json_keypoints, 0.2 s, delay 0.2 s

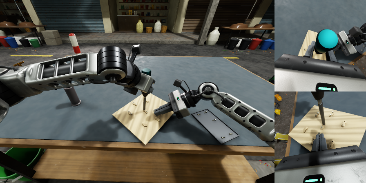R 443 -70 24, -1 82 -58, 100 0 0, 2. L 468 -15 138, 58 -41 -70, -57 -82 0, 35. Base. Camera 126 4 377, 80 4 -61, 5 -100 0
{"right": {"points": [443.8, -167.5, 93.2, 432.0, -69.6, 24.0, 454.0, -69.5, 23.9]}, "left": {"points": [398.0, 34.0, 222.0, 452.3, -37.5, 137.9, 483.7, 7.2, 137.9]}, "base": [0.0, 0.0, 0.000]}

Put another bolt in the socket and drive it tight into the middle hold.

{"right": {"points": [444.5, -167.3, 86.5, 432.2, -69.3, 17.4, 455.4, -69.2, 17.3]}, "left": {"points": [398.5, 33.8, 217.6, 462.3, -23.3, 133.0, 473.8, -7.0, 132.9]}, "base": [-0.1, 0.0, 0.000]}
